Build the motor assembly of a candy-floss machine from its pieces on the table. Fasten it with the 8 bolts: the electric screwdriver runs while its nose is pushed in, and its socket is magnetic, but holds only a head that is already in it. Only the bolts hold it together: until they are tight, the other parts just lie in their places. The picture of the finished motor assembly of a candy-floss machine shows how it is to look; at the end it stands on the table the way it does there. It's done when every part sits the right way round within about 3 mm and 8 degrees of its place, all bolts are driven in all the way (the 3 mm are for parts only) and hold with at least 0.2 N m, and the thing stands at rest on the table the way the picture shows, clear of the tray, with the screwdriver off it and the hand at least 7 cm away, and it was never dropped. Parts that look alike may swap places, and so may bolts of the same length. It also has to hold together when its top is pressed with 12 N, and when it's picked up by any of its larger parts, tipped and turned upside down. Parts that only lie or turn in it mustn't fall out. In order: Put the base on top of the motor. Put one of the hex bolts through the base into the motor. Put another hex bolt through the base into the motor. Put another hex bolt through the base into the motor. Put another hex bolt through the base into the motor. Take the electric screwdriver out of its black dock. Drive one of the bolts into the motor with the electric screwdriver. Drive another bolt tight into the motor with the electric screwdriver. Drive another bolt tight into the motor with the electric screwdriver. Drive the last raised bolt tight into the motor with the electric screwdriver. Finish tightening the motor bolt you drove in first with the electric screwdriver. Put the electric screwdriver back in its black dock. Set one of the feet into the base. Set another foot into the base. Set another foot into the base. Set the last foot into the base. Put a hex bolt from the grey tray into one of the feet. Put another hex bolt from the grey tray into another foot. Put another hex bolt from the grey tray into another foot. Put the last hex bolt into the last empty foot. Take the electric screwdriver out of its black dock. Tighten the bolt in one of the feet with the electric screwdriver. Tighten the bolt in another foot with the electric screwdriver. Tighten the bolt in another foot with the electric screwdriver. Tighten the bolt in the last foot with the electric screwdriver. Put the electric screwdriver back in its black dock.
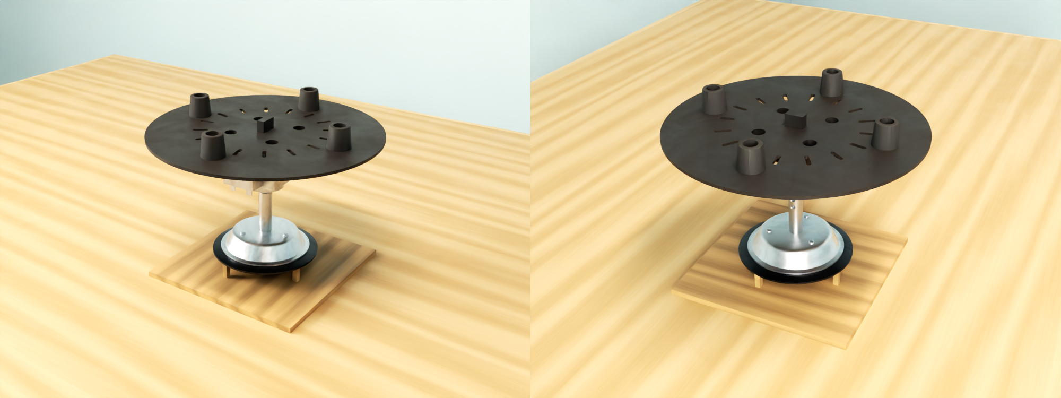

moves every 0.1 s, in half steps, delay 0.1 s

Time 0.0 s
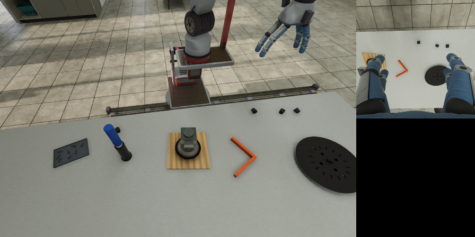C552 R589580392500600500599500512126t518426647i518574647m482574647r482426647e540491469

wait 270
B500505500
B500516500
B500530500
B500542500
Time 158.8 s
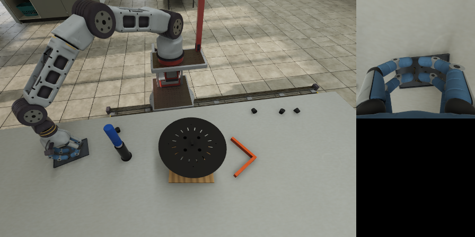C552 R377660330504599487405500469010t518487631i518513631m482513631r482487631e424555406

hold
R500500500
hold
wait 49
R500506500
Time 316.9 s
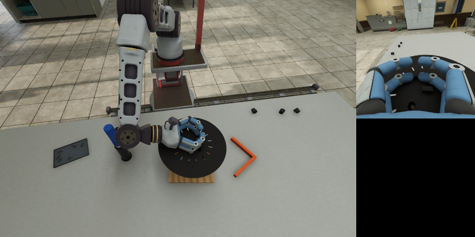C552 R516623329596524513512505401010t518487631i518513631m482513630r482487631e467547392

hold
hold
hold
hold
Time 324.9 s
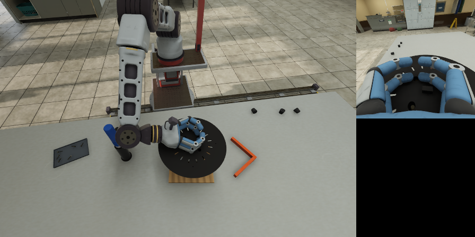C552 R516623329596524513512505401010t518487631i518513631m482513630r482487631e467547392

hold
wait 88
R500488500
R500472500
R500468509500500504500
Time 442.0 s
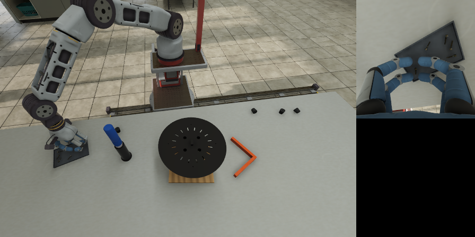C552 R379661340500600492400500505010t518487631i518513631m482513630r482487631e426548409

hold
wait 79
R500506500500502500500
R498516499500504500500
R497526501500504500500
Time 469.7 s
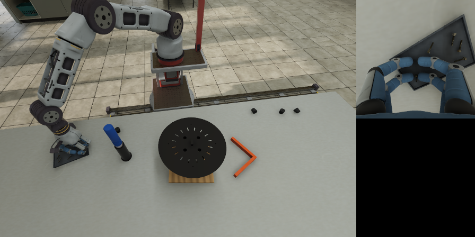C552 R379669339500600492400500508006t518489630i518511630m482511629r482489629e425553407

Rt500501500
Rt500501500i500498500m500498500r500502500
Rt500501500
Rt500502500i500498500r500502500
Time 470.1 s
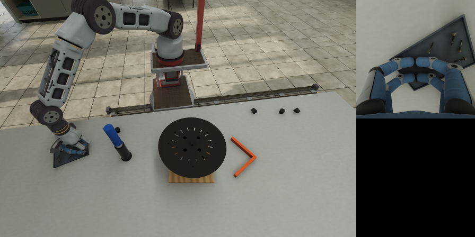C552 R379669339499600492400500508002t518491629i518508629m482509629r482491629e425553407

Rm500498499r500503499
hold
hold
hold
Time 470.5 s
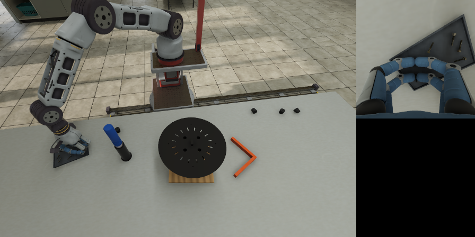C552 R379669339499600492400500508000t518492629i518507629m482509629r482491629e425553407

R500498500
R500496500
R500490500
R500486500
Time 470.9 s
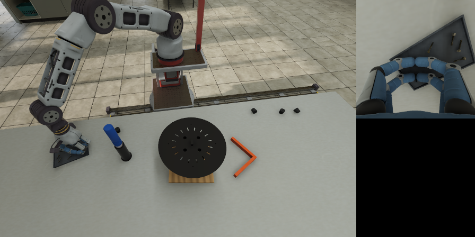C552 R379668339499600492400500508000t518492629i518507629m482509629r482491629e425552408

R500488500
hold
hold
hold
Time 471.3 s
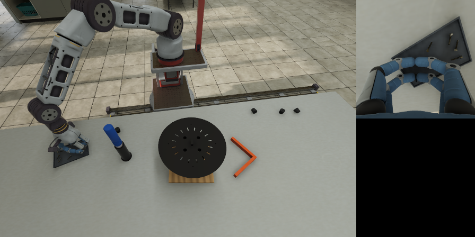C552 R379666339499600492400500508000t518492629i518507629m482509629r482491629e425551408

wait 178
R500496500500498500500
R500480500
R499458502500496496500
R502438501500490491500
R505424498501482487500
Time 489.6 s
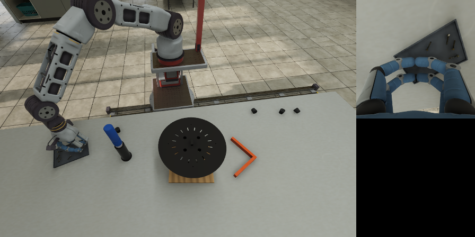C552 R379660340502600492400502505000t518492629i518507629m482509629r482491629e426547410

R516410495500476484500
R526400494499474481500
R540398490497474477500
R549404486496472475500
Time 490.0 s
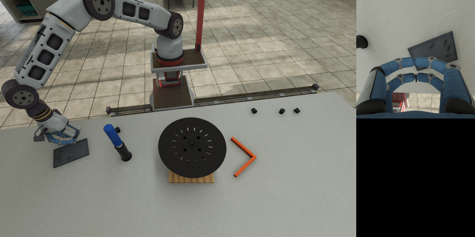C552 R383640339515599493402514488000t518492629i518507629m482509629r482491629e427541413

R560410488495470476500
R567418487493470475500
R575426485491470475500
R581436482490470476500
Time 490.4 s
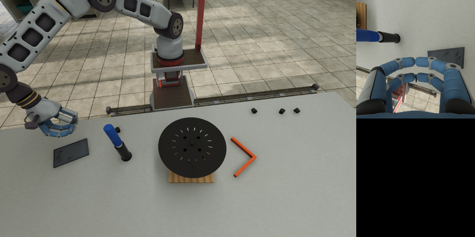C552 R397621336534594494411530466000t518492629i518507629m482509629r482491629e430537414

R587440480489470475500
R590446479489472475500
R593454481487472474500
R595458482484472475500
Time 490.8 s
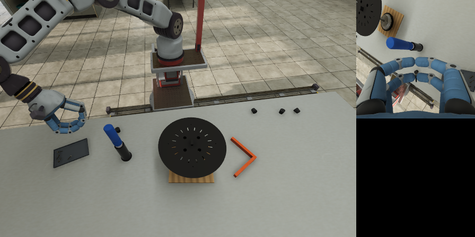C552 R417608332551586495427540445000t518492629i518507629m482509629r482491629e436534412

R596468485484472475500
R597472486482472474500
R599478482481472473500
R602480482480474475500
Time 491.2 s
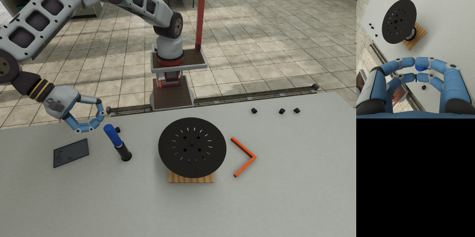C552 R439600328566575498449543426000t518492629i518507629m482509629r482491629e442532410

R603484480478474474500
R606486484476474473500
R605494481475472470500
R604498478472472468500
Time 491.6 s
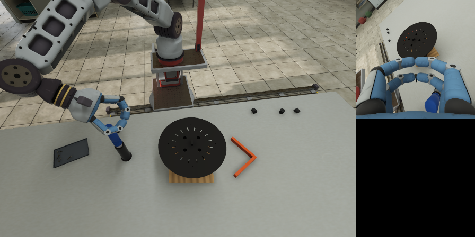C552 R462596325580560501473537411000t518492629i518507629m482509629r482491629e449533407

R604506478468474466500
R605508481467474465500
R598514481463474463500
R590520482463476463500
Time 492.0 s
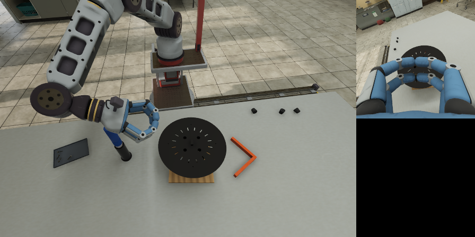C552 R485597320591540507500518402000t518492629i518507629m482509629r482491629e456540399

R580524485473484474500
R566530489487492486500
R543530492
R522532494
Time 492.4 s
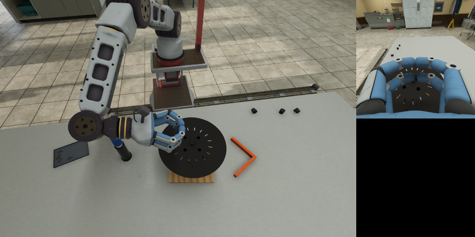C552 R501602318596526512512500401000t518492629i518507629m482509629r482491629e461547394

R508518498500500500500
hold
hold
hold
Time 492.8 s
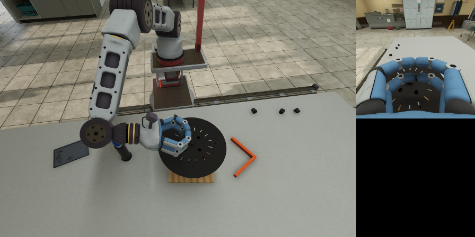C552 R503605317596526511512500401000t518492629i518507629m482509629r482491629e462548393

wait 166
R500504500
R502520501
R502536501499500502500
R502546501
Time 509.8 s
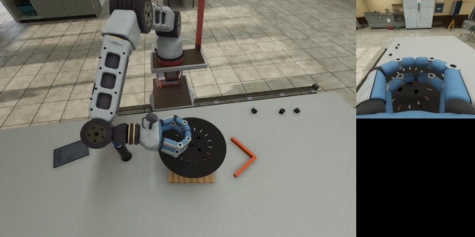C552 R503608317596526511512500401000t518492629i518507629m482509629r482491629e462550392

R500548500501500503500
R500546500
R499536502
R499528502
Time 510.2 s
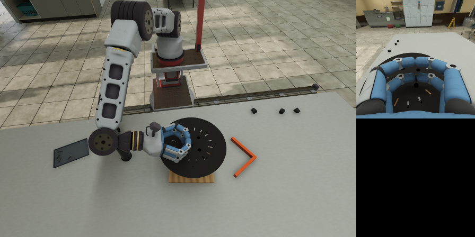C552 R503618318596527512512501401000t518492629i518507629m482509629r482491629e461554390

R497522501
R498516499
R497514498
R494510499
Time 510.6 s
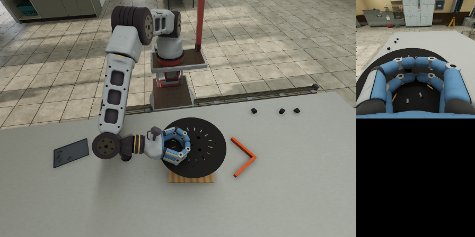C552 R503623318595527511512501401000t518492629i518507629m482509629r482491629e461557389

R491504500
hold
hold
hold
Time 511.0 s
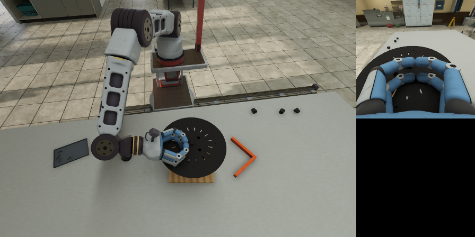C552 R502623317595527511512501401000t518492629i518507629m482509629r482491629e460558389

R500500500r500502499
hold
hold
hold
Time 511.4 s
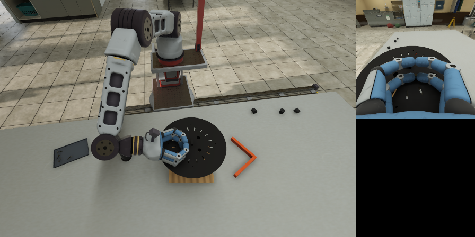C552 R502623317595527511512501401000t518492629i518507629m482509629r482491629e460558389

hold
hold
hold
hold
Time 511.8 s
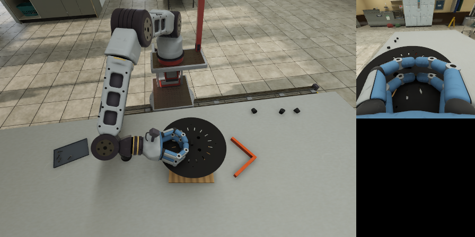C552 R502623317595527511512501401000t518492629i518507629m482509629r482491629e460558389

hold
hold
hold
hold
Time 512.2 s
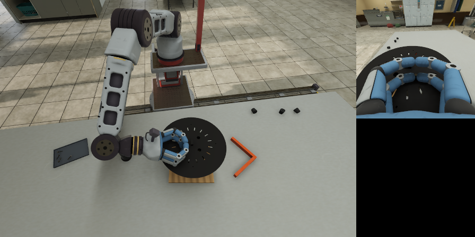C552 R502623317595527511512501401000t518492629i518507629m482509629r482491629e460558389

hold
hold
hold
hold
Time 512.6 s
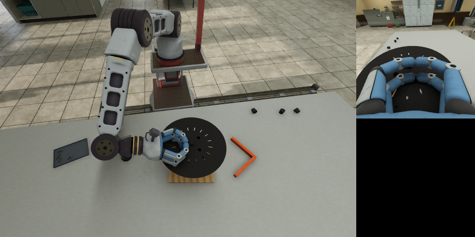C552 R502623317595527511512501401000t518492629i518507629m482509629r482491629e460558389

hold
hold
hold
hold
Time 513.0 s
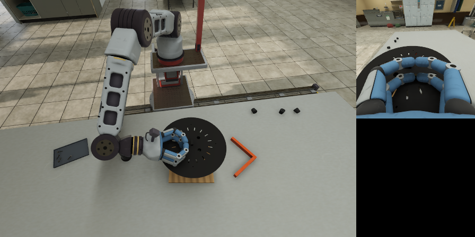C552 R502623317595527511512501401000t518492629i518507629m482509629r482491629e460558389

hold
hold
hold
hold
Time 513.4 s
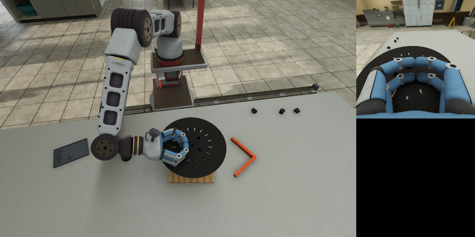C552 R502623317595527511512501401000t518492629i518507629m482509629r482491629e460558389

hold
hold
hold
hold
hold
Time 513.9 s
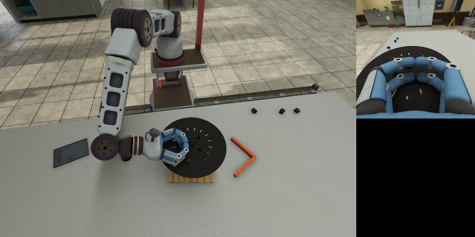C552 R502623317595527511512501401000t518492629i518507629m482509629r482491629e460558389

hold
hold
hold
hold
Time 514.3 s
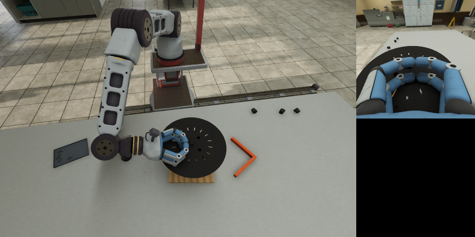C552 R502623317595527511512501401000t518492629i518507629m482509629r482491629e460558389

hold
hold
hold
hold
hold
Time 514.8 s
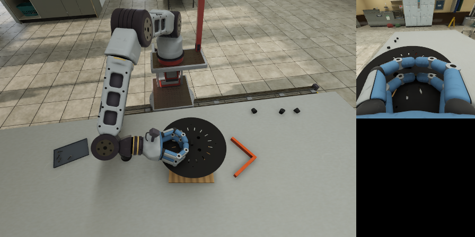C552 R502623317595527511512501401000t518492629i518507629m482509629r482491629e460558389

hold
hold
hold
hold
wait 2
